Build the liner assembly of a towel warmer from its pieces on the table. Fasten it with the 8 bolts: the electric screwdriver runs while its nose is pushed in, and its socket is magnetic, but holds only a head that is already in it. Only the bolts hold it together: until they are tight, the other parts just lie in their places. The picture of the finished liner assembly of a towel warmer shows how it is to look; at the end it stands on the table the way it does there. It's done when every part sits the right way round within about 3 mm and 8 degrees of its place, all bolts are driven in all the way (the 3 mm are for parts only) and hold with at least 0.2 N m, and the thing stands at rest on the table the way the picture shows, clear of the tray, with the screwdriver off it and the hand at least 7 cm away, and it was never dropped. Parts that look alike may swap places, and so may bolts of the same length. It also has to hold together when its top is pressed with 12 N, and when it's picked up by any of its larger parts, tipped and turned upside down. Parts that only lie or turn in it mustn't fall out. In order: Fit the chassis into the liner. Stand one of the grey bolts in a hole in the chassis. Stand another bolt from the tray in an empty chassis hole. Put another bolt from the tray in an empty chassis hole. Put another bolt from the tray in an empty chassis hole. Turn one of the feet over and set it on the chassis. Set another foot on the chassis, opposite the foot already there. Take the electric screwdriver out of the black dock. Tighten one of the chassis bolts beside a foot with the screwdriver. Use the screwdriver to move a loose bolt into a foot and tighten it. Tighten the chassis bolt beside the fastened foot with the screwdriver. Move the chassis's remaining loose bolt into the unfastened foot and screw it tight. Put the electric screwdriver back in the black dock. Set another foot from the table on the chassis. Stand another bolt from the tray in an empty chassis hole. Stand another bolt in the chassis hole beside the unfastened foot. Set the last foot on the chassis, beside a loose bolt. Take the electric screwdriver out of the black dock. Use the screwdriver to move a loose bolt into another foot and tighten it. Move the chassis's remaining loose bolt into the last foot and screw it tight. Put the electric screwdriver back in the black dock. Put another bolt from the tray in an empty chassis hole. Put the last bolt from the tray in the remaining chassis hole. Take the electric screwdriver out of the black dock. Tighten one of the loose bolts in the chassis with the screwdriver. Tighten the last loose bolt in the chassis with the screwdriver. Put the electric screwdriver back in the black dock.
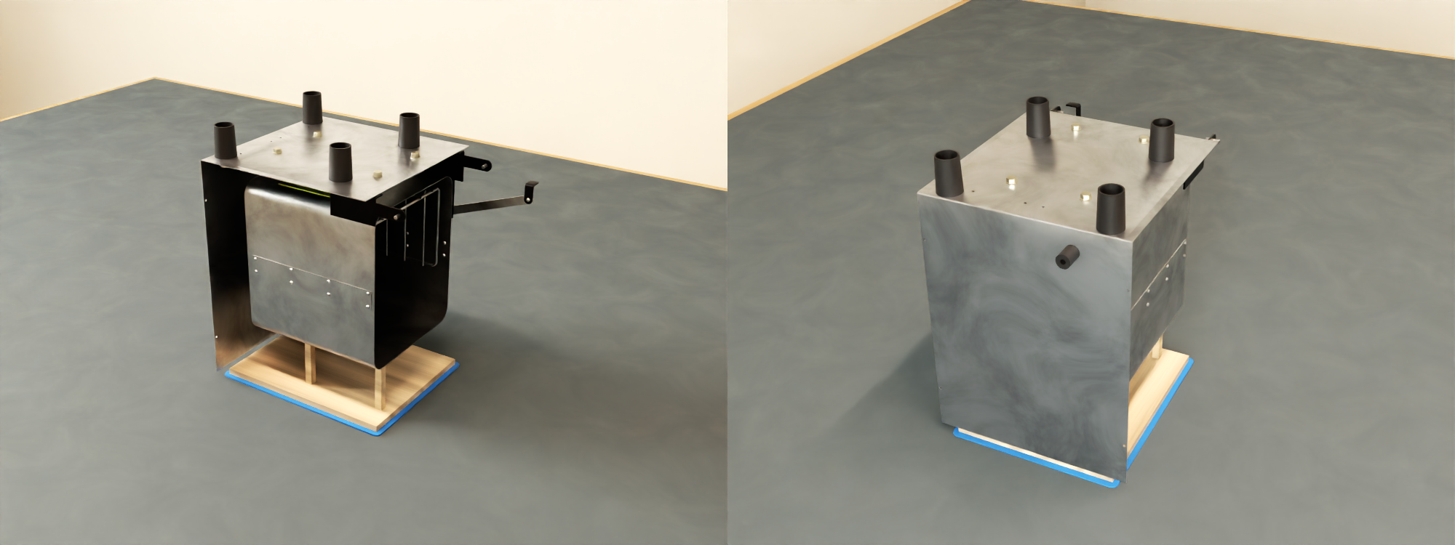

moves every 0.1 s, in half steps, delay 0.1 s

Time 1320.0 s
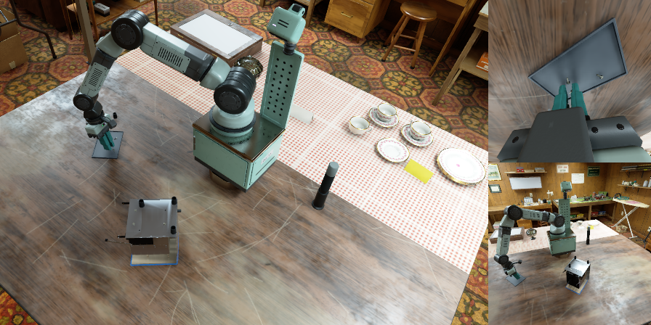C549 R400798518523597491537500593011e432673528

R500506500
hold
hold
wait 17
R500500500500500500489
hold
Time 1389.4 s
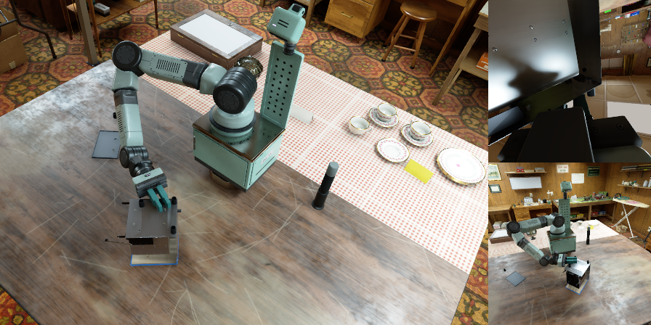C549 R468752420554497416584498554016e427705534

R494472511
R489462518e509464521
R480462527501502504518
R469472539504506512500
R457486547509510519500
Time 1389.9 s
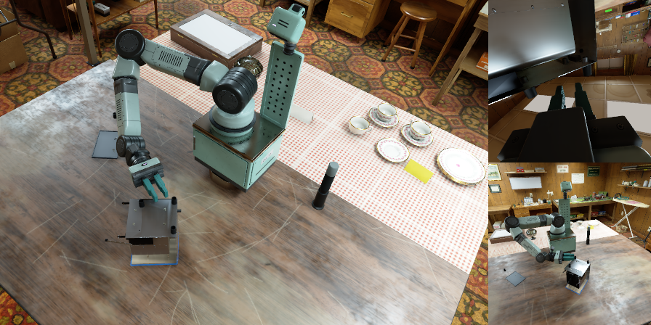C549 R464744425553499415585499553029e429697539

R446504557512516528500
R439516562514520536500
R430520569514522540500
R430522571516520538500e552456553
R429524577518518540500
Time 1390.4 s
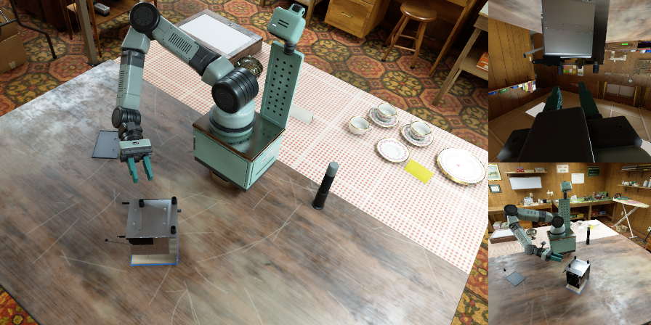C549 R447746442534523409590521539034e440680552

R433524579520516537500
R437524580521514535500
R439526580523510531500
R440530584527508528500
R442532586528504526500
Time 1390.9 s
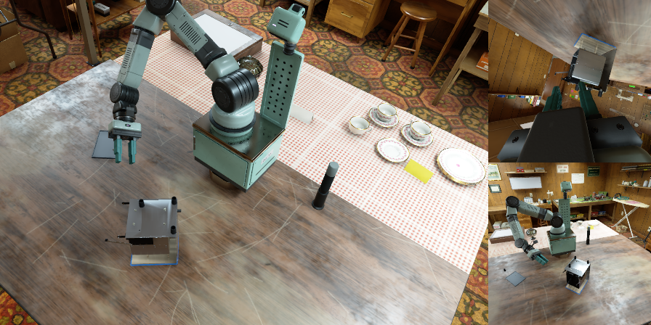C549 R429753464511548413583544534034e453667562

R446530587530502526500
R447530589532502525500
R451530588532502522500
R453532590531500520500
R455532590531498520500
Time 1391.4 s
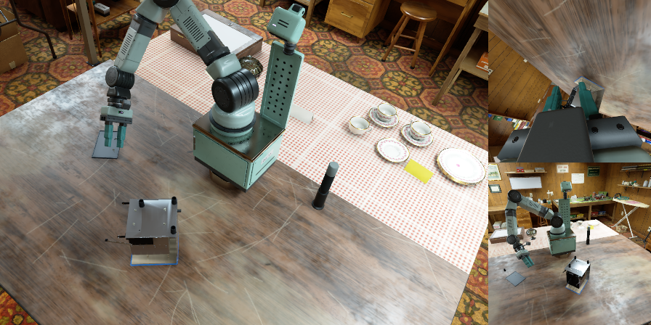C549 R414762487495571430573551546034e458657559

R457534593531496518500
R464534594530496514500
R468532596532494509500
R471532600531492507500
R476534595531490503500
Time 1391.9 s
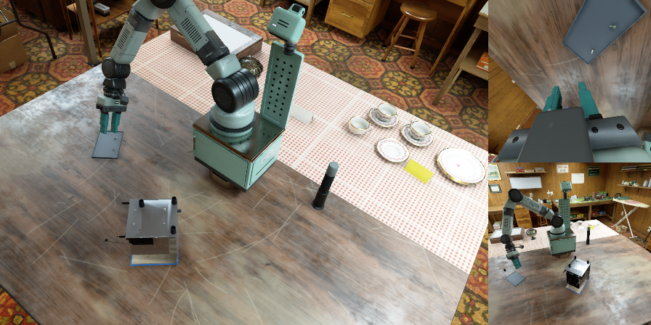C549 R403771514487587452563544564034e457653554

R480536598531488501500
R485534599530488499500
R489534601530488496500
R491534599529486494500e472524486
R491534599529486492500
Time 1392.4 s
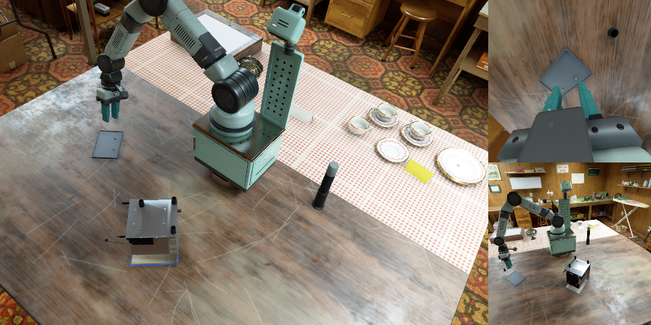C549 R398780541491597476555524580034e451656549

R490532595527486492500
R490528584525488492500
R494526568519490493500
R496526543514494496500
R498524527510496497500
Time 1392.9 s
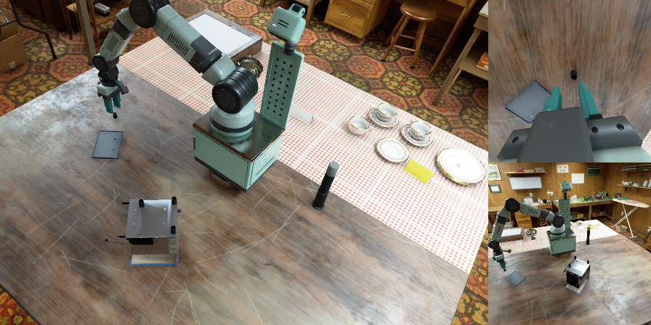C549 R396788563499600497546503589034e444665547

R498518510
R500512502
hold
R500500500
hold
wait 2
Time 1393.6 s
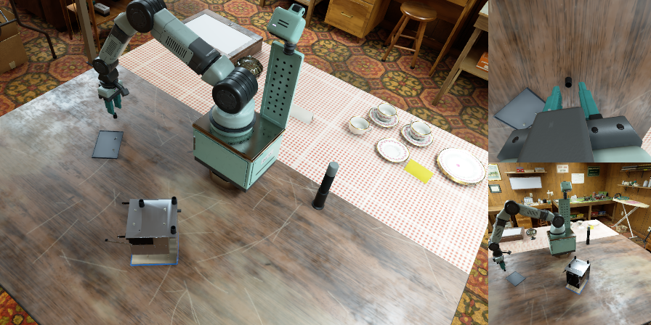C549 R395792565500600500545500589034e441668546

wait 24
R498506500500500500494
R496518499
R496526499500500500495
R498530498
R500526498
R500518500
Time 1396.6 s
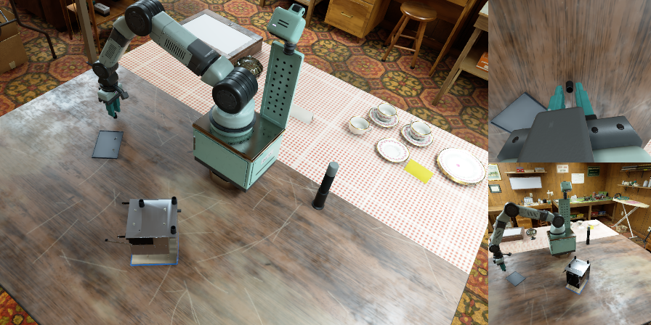C549 R395797565500600500545500589024e439673547

R500508500
hold
hold
R500500500500500500476
hold
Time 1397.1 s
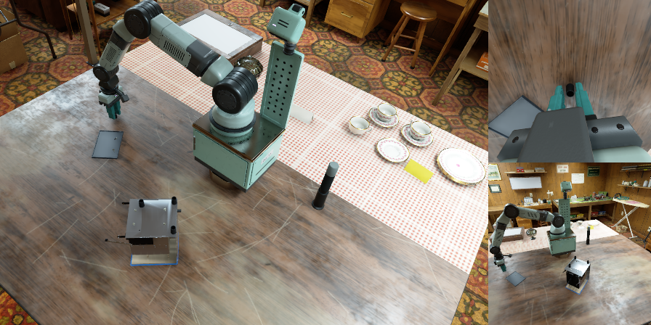C549 R395799565500600500545500589024e439674547

hold
hold
hold
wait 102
R500496500
R500482500
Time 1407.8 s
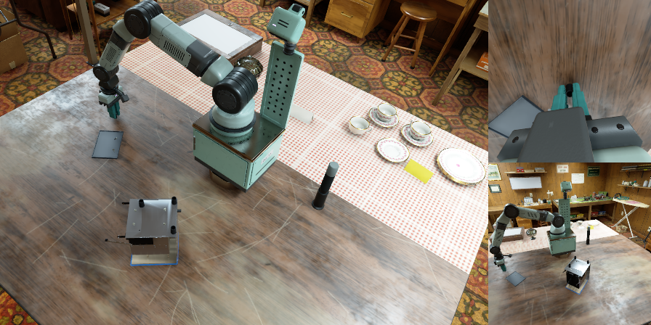C549 R395799565500600500545500589014e439674547

R500468498
R499456492500502500500
R501452480500506500500
R502454459500510500500
R503460439500514500500
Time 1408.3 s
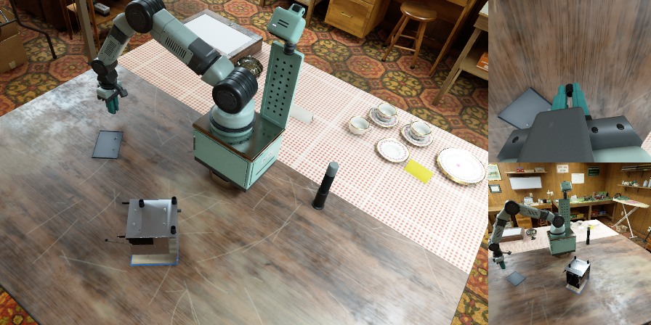C549 R395790563500600500547500589014e441667544

R504464422500518500500
R505464412500520500500
R504464408500520498500
R502464407498522498500
R504464406498522500500
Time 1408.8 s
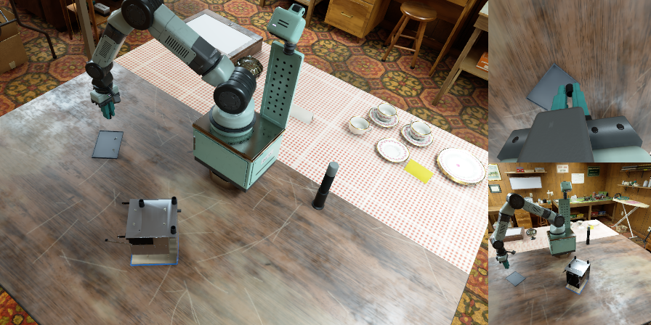C549 R396778539500600500562500578014e443653524

R508466406500522500500e515464439
R510466405500520500500
R512468407500520500500
R514470407500520500500
R518470404500520500500
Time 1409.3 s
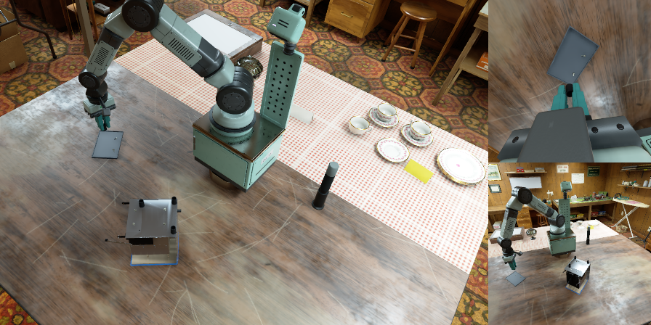C549 R399769513500600500577500564014e448644506

R520468408500520498500
R522470408500520498500
R524472405500518500500
R528472405500518500500
R531474408500518500500
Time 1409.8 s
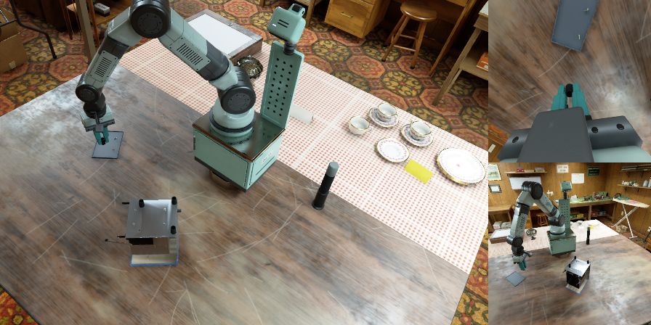C549 R405762490500600500587500550014e455639492

R533476408498518500500
R534474406498516500500
R535476410500516500500
R537478409500518500500
R537478411500518500500
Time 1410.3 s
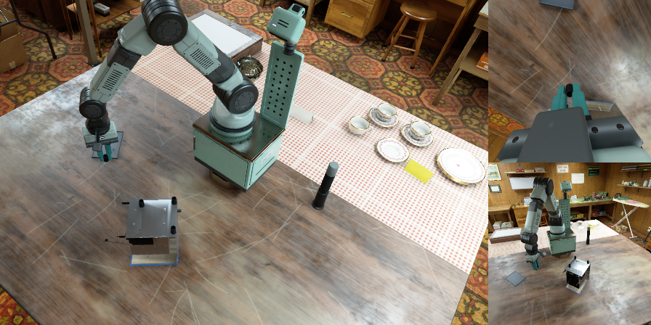C549 R416754462500600500594500533014e469634476

R539480411500516498500
R541480411500516498500
R543482413500518500500e536496468
R546484414500518500500
R549484412500516500500
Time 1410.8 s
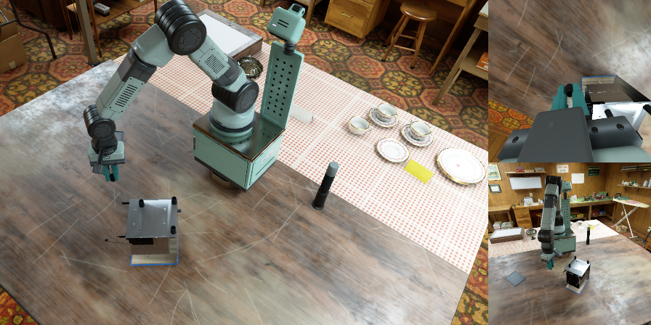C549 R426749441500600500598500519014e477633468

R550486416500516500500
R550488416498516500500
R554490417498516500500
R553490421500516500500
R548492428500516500500
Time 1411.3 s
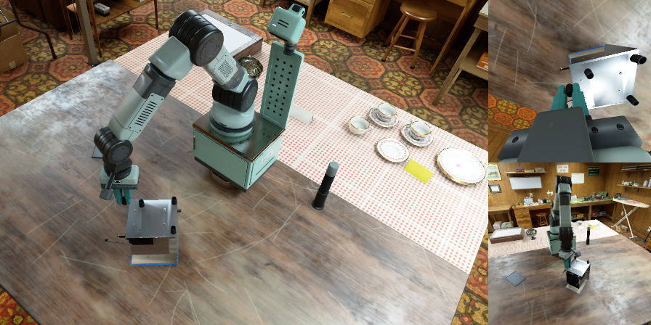C549 R441746417500600500600500503014e488634458

R543496437500514500500
R533504453500510500500
R520520471
R510528484498502498500
R503522493
